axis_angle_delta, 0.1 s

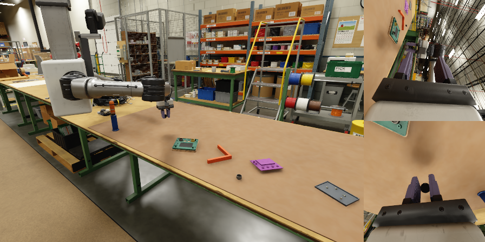R 496 -133 145, 1 -1 -100, -100 -1 -1, 22. L 510 101 216, 33 -94 0, -1 0 100, 50. Base. Camera 170 -1258 537, 34 88 -35, 93 -37 -2

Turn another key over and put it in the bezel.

right position: 1.1 -2.2 -0.9; rotation: -0.82 -0.10 0.57 9.7; gripper: 1.5
left position: 0.0 0.0 0.0; rotation: -0.54 -0.78 -0.31 0.1
base: 0.0 0.0 0.0
